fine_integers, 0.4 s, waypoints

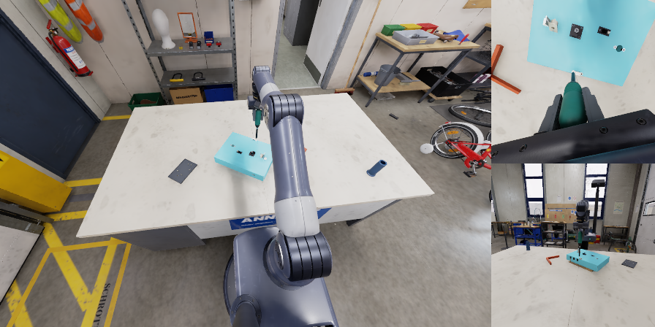R 715 7 235, -1 0 -100, -1 100 0, 31. Base. Head -6 54. Camera 15 146 801, 58 -6 -81, -10 -99 0
71475,690,23528,213,-31333,-50,3117,0,0,0,-1031,9414

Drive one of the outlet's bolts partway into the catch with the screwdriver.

71396,653,22898,216,-31333,-53,106,-1,9,-1,-1036,9412
